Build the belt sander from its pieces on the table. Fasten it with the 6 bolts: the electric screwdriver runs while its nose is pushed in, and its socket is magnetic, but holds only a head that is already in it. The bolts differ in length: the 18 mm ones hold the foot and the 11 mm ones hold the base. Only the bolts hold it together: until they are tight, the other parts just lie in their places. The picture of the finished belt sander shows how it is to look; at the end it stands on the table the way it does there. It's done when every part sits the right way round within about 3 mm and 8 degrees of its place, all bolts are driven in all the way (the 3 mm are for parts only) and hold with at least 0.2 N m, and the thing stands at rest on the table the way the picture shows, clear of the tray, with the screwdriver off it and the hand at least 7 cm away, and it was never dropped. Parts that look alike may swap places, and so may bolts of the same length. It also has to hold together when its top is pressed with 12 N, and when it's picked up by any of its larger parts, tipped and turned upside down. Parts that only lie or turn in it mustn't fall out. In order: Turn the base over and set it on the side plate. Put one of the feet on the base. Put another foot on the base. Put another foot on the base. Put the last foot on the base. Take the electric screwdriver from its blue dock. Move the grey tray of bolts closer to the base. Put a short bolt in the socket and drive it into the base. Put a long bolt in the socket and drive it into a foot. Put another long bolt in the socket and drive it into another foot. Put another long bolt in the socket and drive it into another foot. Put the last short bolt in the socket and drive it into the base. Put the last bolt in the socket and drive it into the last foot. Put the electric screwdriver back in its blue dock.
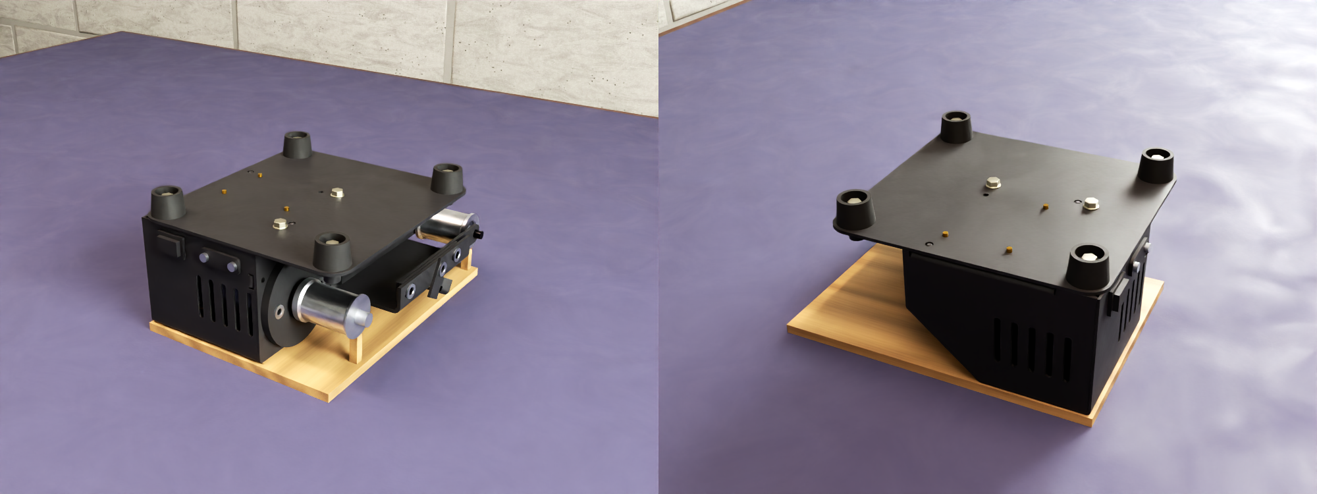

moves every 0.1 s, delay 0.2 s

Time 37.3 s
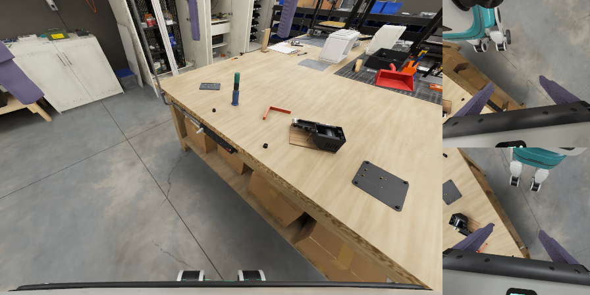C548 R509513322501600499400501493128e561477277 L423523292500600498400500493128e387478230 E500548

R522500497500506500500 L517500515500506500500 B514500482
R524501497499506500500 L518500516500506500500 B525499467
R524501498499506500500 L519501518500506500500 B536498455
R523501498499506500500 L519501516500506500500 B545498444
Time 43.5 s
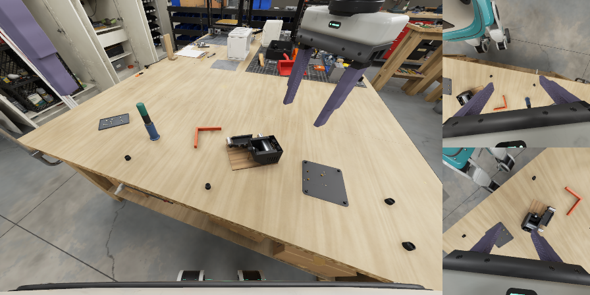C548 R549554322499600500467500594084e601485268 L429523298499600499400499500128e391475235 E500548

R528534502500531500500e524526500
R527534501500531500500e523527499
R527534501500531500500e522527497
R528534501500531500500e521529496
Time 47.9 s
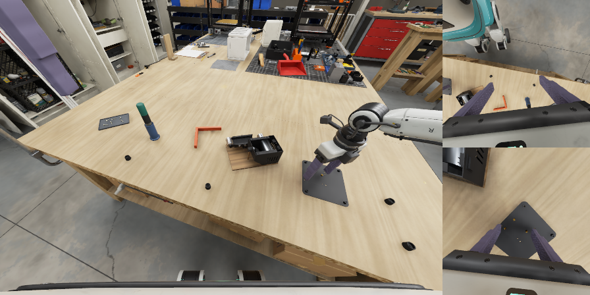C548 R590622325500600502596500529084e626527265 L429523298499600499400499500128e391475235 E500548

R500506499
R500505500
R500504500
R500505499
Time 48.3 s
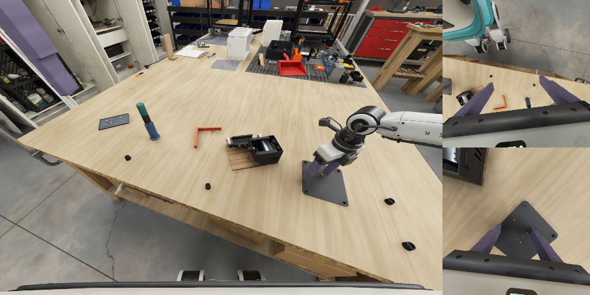C548 R590625325500600501596500529084e625528265 L429523298499600499400499500128e391475235 E500548

R500505499
R500504500
R500500500
hold
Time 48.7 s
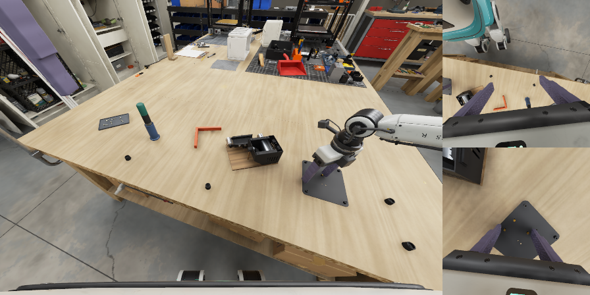C548 R590626325499600502596500529084e625529266 L429523298499600499400499500128e391475235 E500548

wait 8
R500500500500500500460
R500501500500500500460
R501501500500500500460
R501501500500501500460
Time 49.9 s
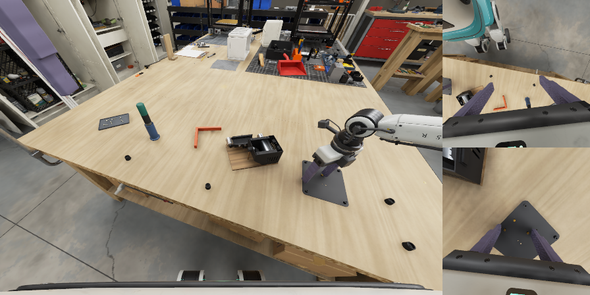C548 R590626324500600502596500529084e625529265 L429523298499600499400499500128e391475235 E500548

R500501500500501500490
R500501499500500500490
R500501499500500500490
hold
hold
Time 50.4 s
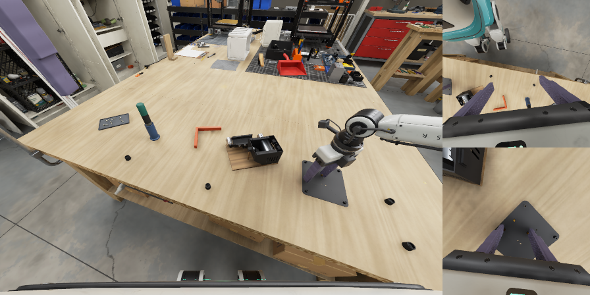C548 R590626325499600502596500528070e626529265 L429523298499600499400499500128e391475235 E500548

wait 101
L500500501
L499502503501500499500
L498505507502500498500
L497508511503499498500
L497510516505499497500
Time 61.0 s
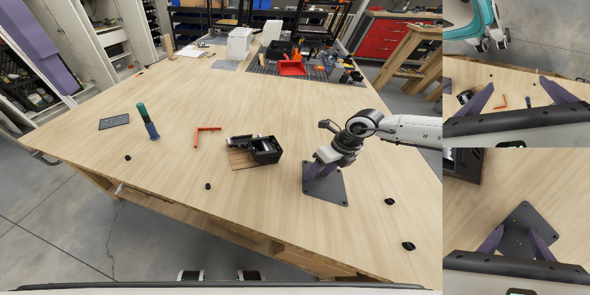C548 R590626325499600502596500528070e626529265 L429525300501600501400501500128e390476235 E500548

L496513520507499495500
L494516523508500495500e489510499
L493518527509500494500
L493520530510499493500
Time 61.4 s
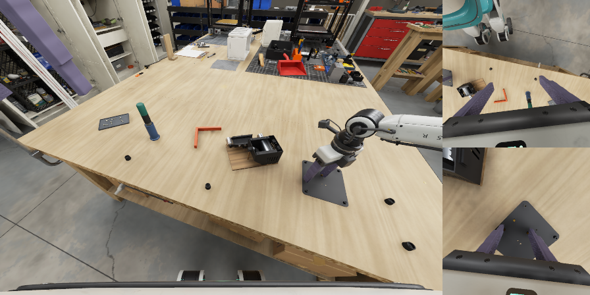C548 R590626325499600502596500528070e626529265 L427530307507599509400507500128e386479236 E500548

L492523533511499493500e484517500
L493524535513500493500
L493524535514500493500
L493525536515500492500e482524497
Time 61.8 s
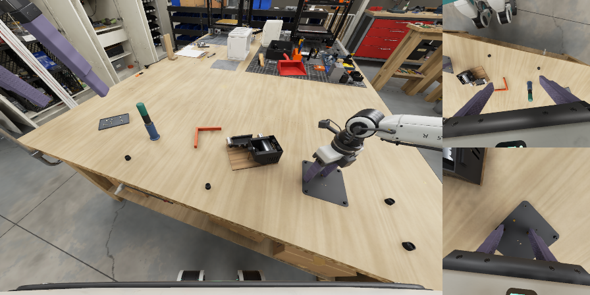C548 R590626325499600502596500528070e626529265 L423540322517595525402517501128e379487236 E500548

L494526536517501491500
L497525534518501491500e481530496
L499525532518501491500
L502523529519502491500e484534495
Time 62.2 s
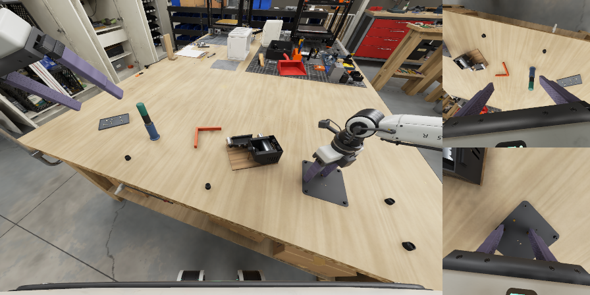C548 R590626325499600502596500528070e626529265 L421551337529584547405529507128e371499236 E500548

L505520525521502491500
L509515521522502490500e486538492
L512511517523503490500
L512506513525503492500
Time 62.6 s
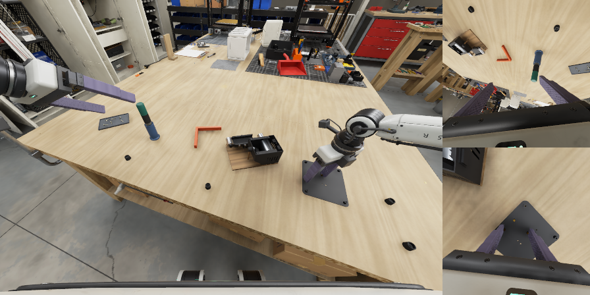C548 R590626325499600502596500528070e626529265 L423560348541561568410538520128e365514234 E500548

L512498509527503494500
L510490504530503497500
L507483500534504502500
L505477496536504508500
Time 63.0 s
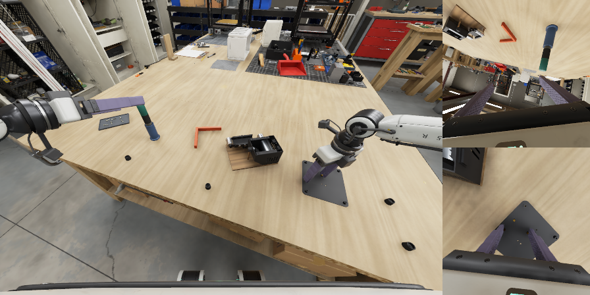C548 R590626325499600502596500528070e626529265 L427561352549526583414533540128e362532230 E500548

L504477492536504514500e501525492
Re499500501 L504480488534504518500e501520494
L506485484532505521500e501514495
L508493482529505522500
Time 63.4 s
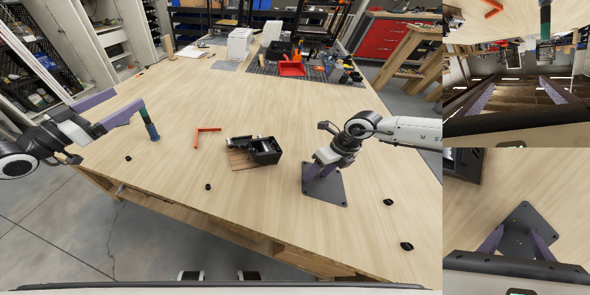C548 R590627324499600502596500529070e625529266 L429552348554490584416490553128e362543227 E500548

L510495480528505522500e501509497
L512503478526506522500e501512497
L513508477525507522500
L515513474523508521500e501507497
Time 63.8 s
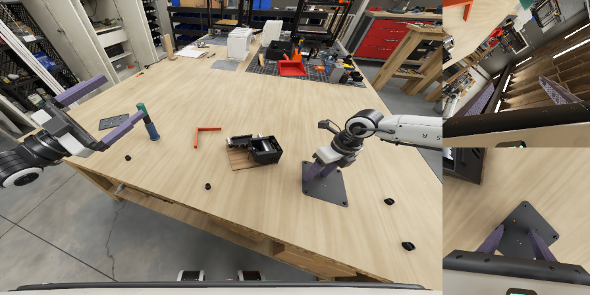C548 R590625324499600502596500529070e626528265 L434549339566477572432442544128e362546225 E500548

L514517473521508520500
L513521474519509518500e502508497
L512524475517509517500
L511525475515509516500e501507498
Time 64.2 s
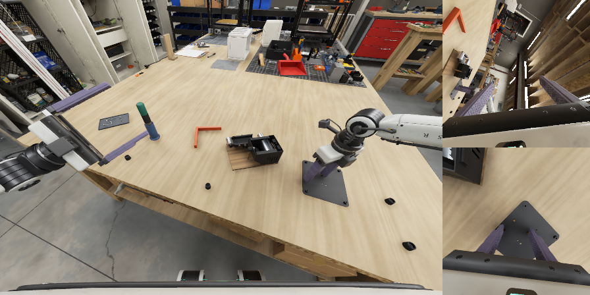C548 R590626324499600502596500529070e626528265 L440557328581479555459413526128e363550224 E500548

L509526476512509515500
L507524478511508513500e501505498
L505522480510508511500
L504521483508507510500e501505499
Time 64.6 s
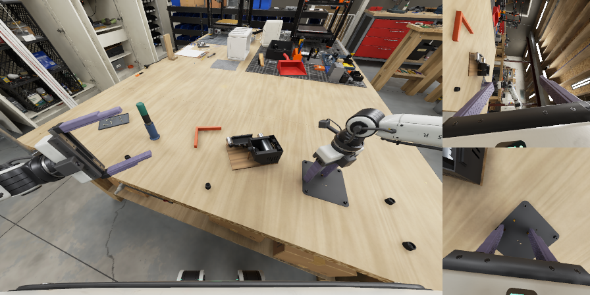C548 R590626324499600502596500529070e626528265 L444568317591488541483402510128e363552223 E500548

L503519485506506508500
L502515488504505506500
L501511491503504505500
L500508494502503504500
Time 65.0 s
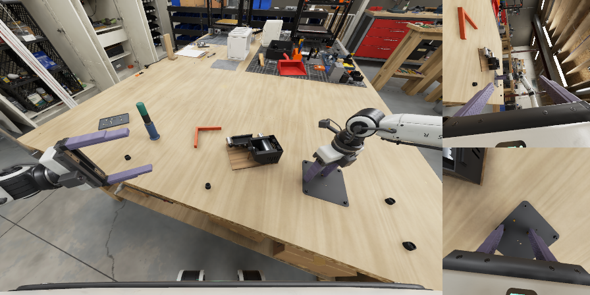C548 R590625324499600502596500529070e626528265 L445576310595497531496400501128e364553222 E500548

L500505497e501503499
hold
hold
hold
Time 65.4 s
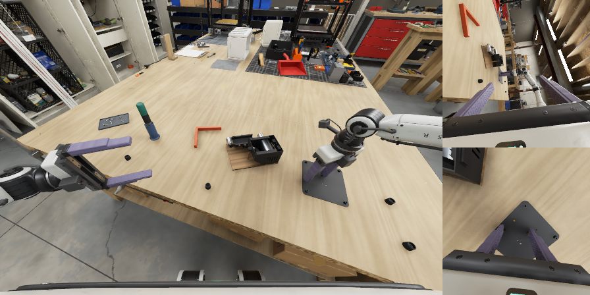C548 R590626324499600502596500529070e626528265 L445578309596499529499400500128e364554222 E500548

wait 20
R500497501 L500500500501500500460
R500489501 L500500500501500500460
R500477501500500500500 L500500500500500500460
R499465501 L500500499500500500460
R499461500 L500500500500500500460
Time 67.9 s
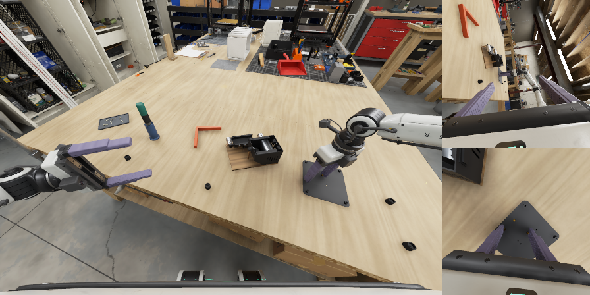C548 R590623324499600502596500528070e626527264 L445578309596499529499400499103e364554222 E500548

R500461500 L500500500500500500460
R498463500 L500500500500500500460
R494463500500501500500 L500500500500500500460
R487467500499503499500 L500500500500500500474
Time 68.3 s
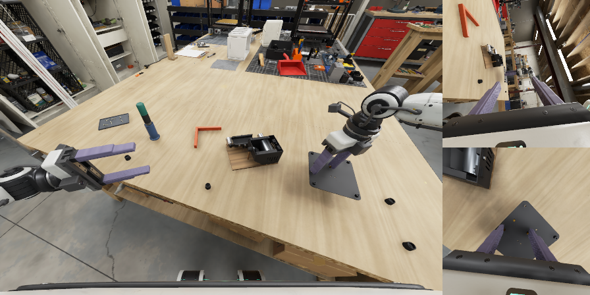C548 R589605324499600502596501528070e627523260 L445578309596499529499400499056e364554222 E500548

R478475501499505499500e492486510
R469482502500508500500
R462488502500510500500
R457491503500511500500
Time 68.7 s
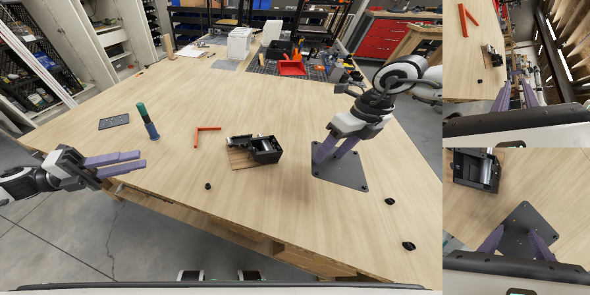C548 R582595324499600501597500522070e624518264 L445578309596499529499400499030e364554222 E500548

R453492503500511500500e477485525
R451492502500512500500
R451491503500512500500
R452491503500512500500
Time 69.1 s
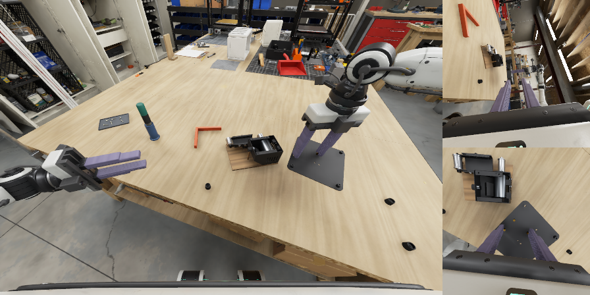C548 R560591326500600502600500502070e615513275 L445578309596499529499400499030e364554222 E500548

R453492503500512500500
R453492503500511500500e465488521
R452492503500511500500
R452490503500512500500
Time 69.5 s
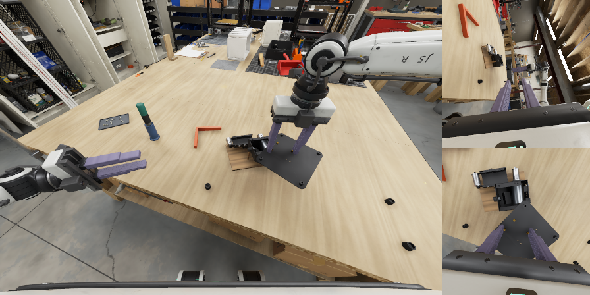C548 R541588327500600502599500486070e600508285 L445578309596499529499400499030e364554222 E500548

R452490503500512500500
R452490502500512500500
R452490503500511500500
R452490503500511501500
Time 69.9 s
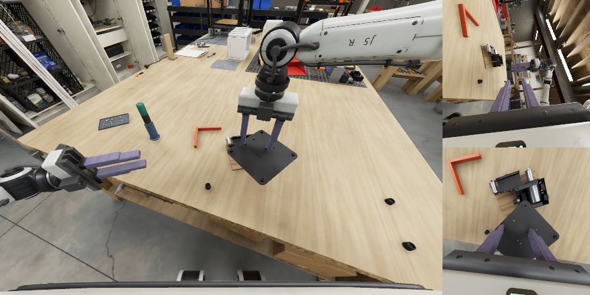C548 R520584328500600502595500468070e582505292 L445578309596499529499400499030e364554222 E500548

R453491502501512501500
R453492502501512500500
R453492502500511500500
R458494501500510500500
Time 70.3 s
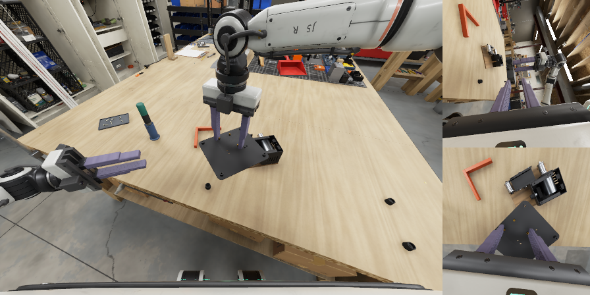C548 R499580329500600502587501451070e563503296 L445578309596499529499400499030e364554222 E500548

R466494501500509500500
R477494500500506501500
R490496500
hold
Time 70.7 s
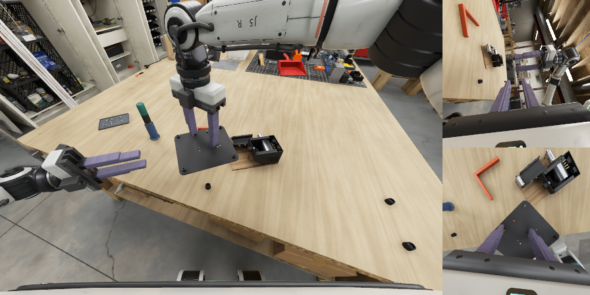C548 R482578330501600501579500439070e548505295 L445578309596499529499400499030e364554222 E500548

hold
R500499500
hold
hold
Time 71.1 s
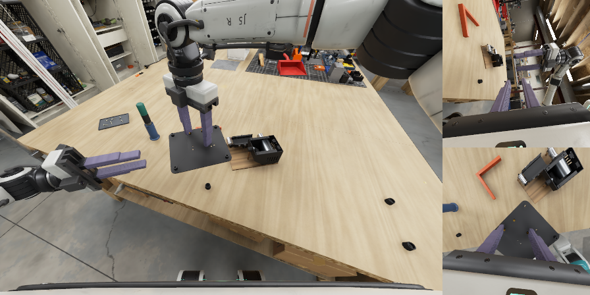C548 R481578330500600502579501438070e548505295 L445578309596499529499400499030e364554222 E500548

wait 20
L501500500
L506501501
L512502502
L518502504
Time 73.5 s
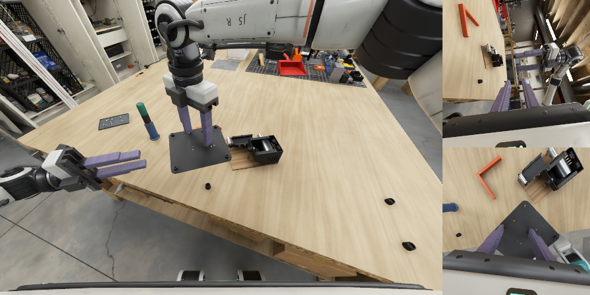C548 R481578330500600502579501438070e548505295 L446578309596499529499400499030e364555222 E500548

L523502506
L524501507
L524500506
L523500506
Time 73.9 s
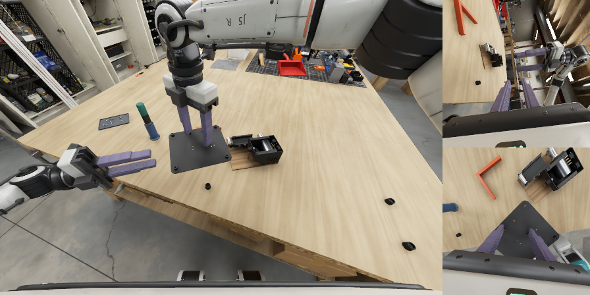C548 R481578330500600502579501438070e548505295 L454579311596498528499400499030e366562225 E500548

L523500506
L523500507
L522499507
L518499505
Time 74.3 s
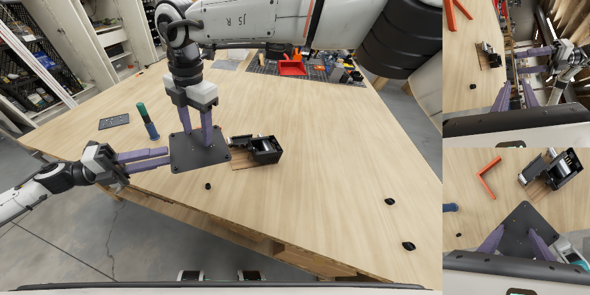C548 R481578330500600502579501438070e548505295 L465579314596499528499400499030e369568230 E500548

L513500503
L506500502
hold
L500500500
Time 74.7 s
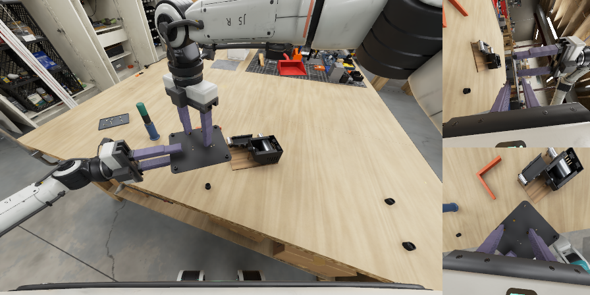C548 R481578330500600502579501438070e548505295 L472579316596499528499400499030e371571234 E500548

L500500500500500500470
hold
hold
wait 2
R500499500
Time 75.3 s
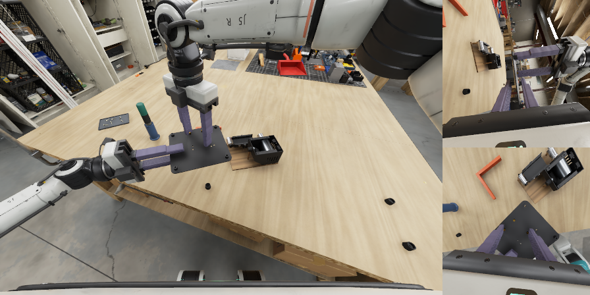C548 R481578330500600502579501438070e548505295 L472579316596499528499400499002e371571234 E500548

hold
hold
hold
hold
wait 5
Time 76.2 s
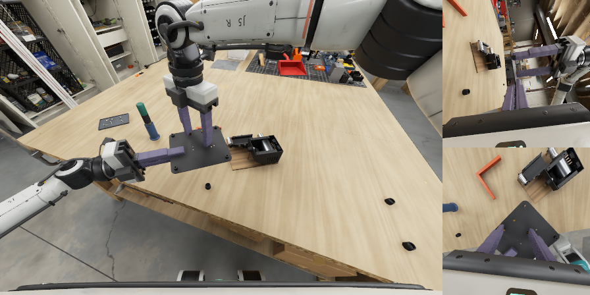C548 R481578330500600502579501438070e548505295 L472579316596498528499400499002e371571234 E500548

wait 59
R500498500500500500517
hold
hold
hold
hold
R500494500
R500487500
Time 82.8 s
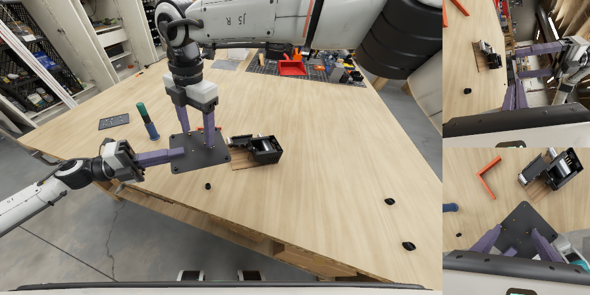C548 R481577330500600502579501438087e548505295 L472580316596500529500400500002e371571234 E500548

R500483500
R501483500 L499498499
R501487500 L491497499
R501492500 L480495498
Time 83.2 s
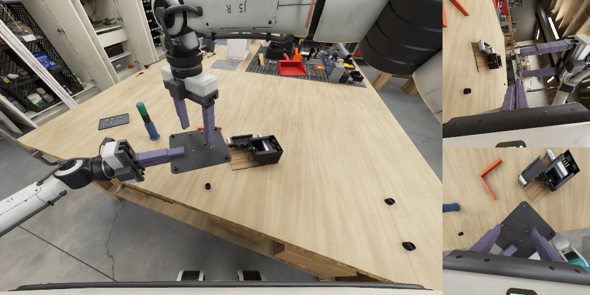C548 R481572330500600502579501438087e547502294 L472579316596500529500400500002e371571234 E500548

R502497501 L467492496
R504499502500501500523e501496498 L458490495
R511501504 L454489495
R518501507500502500500 L453490495
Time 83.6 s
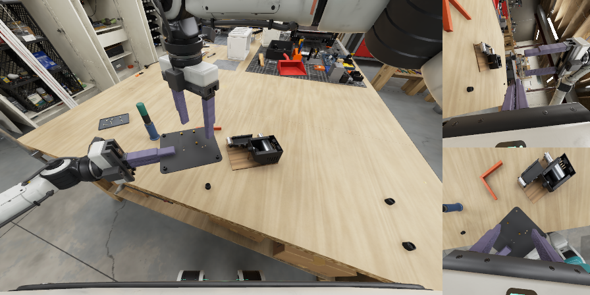C548 R482569331500600502579501438087e548501293 L461577315596499529500400500002e367563228 E500548

R526502511500504500500 L451490495499500499500
R532503514500504499500 L451489496497500498500
R537504516500504499500 L460490497492500497500e496478497
R541504517500505500500 L472492497487500495500
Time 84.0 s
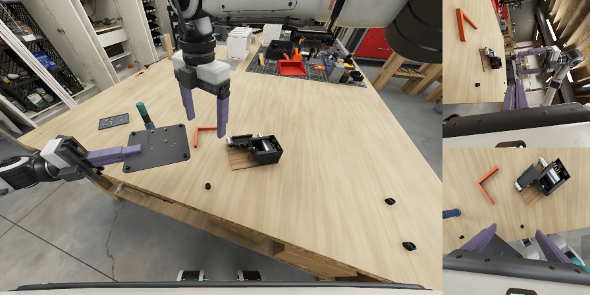C548 R492569335500600502575501434110e556500294 L437572313596499529499400502002e362548224 E500548

R542503518500505500500 L485495497479500493500
R542504518500505500500 L494498498472500491500
R541504518500505499500 L499498499468500490500
R539504517500505499500 L500498500466500490500
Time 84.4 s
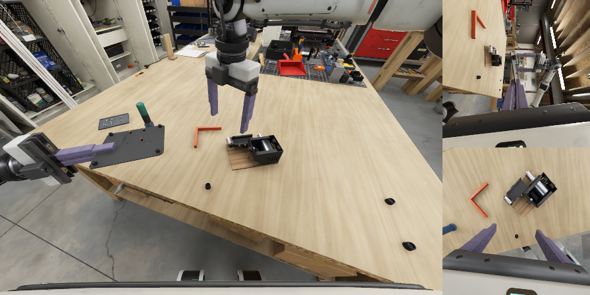C548 R511571343500600502570501429110e569502294 L429571312596500529490406532002e362543224 E500548

R532509514500504500500 L500499500465500489500
R524515510500503500500 L500499499465500488500
R514522506 L500499499465500488500
R506527502 L500499499465500489500
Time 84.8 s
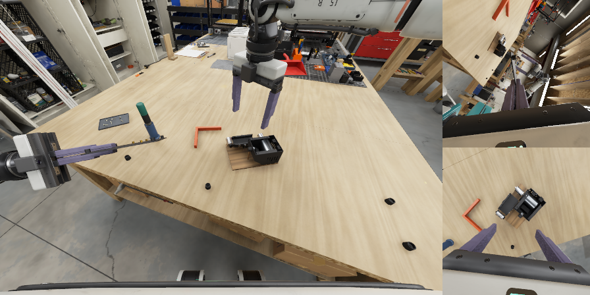C548 R525575350501600501566501425110e576505294 L429570312596500529477438575002e361540225 E500548

R503525500 L500499500464500489500
R501519500 L501498500464500489500
R500511500 L501498500465500489500
L500499499465501489500
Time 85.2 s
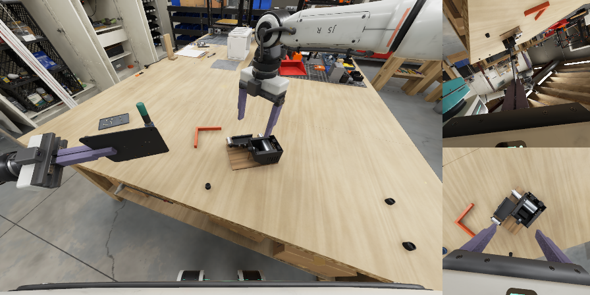C548 R527585350501600501566500424110e578509296 L429570312596501529472484595002e361540226 E500548

L500499499464501488500
R500499500500501500500 L501499499464500489500
L501499499464500489500
L500498500465500489500
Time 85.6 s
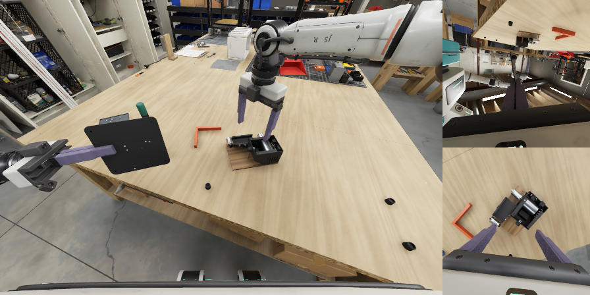C548 R527587350501600502565501424110e578510296 L429570313596501528474540588002e361539226 E500548

L499499500465500489500
L500499500464500489500
L500499499464500489500
L500498499465500489500
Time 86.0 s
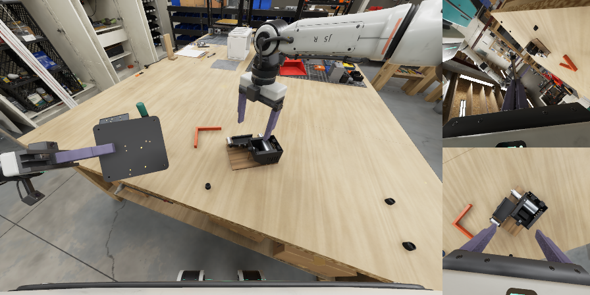C548 R527587350501600501565500424110e578510296 L429571313596501527484583553002e361538227 E500548

L500498499470500490500
L501499499478500493500
L501499499488500496500
L500498499496500498500
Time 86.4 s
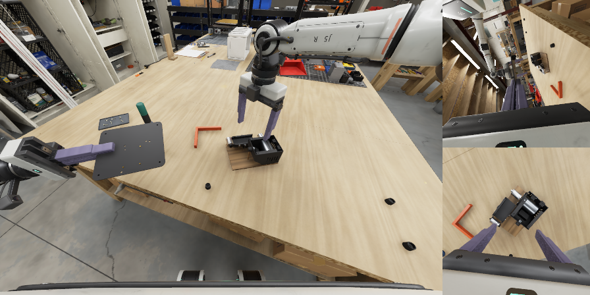C548 R527587350501600501565500424110e578510296 L429571313596501527497600508002e361539226 E500548

hold
hold
hold
hold
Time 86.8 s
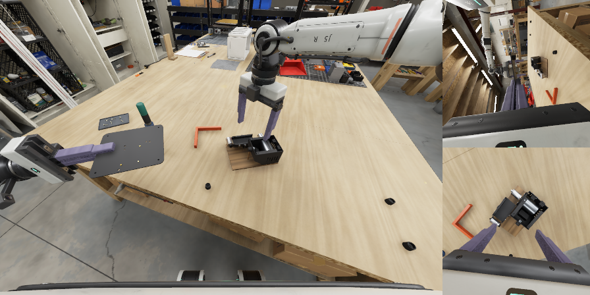C548 R527587350501600501565500424110e578510296 L429571313596501527499600501002e361540226 E500548

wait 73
Le500504499
Le501509497
L500499500500500498500e501514495
Re499496500 Le502518494
L507501503e502514499
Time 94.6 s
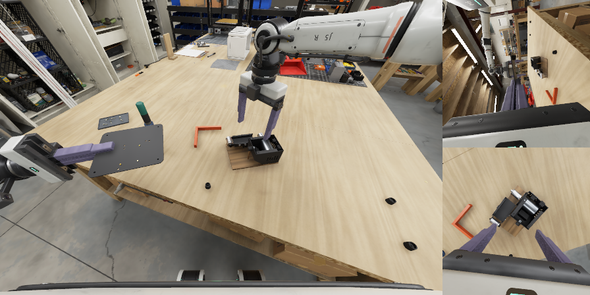C548 R527586350501600502565500424110e578509296 L429570313596500527499600501002e362542224 E500548

L516504506500501499500
L525509511
L535509517500501499500
L541511519500501499500e517549517
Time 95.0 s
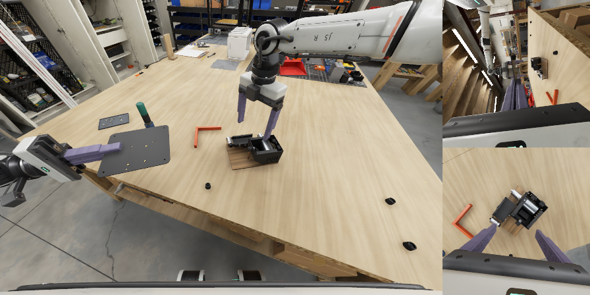C548 R527586350501600501565500424110e578509296 L435573315597501525499600500002e363551226 E500548

L543513520501501499500
L542514520501501499500
L542513519500501499500e515521528
L541513519500501499500e513512530
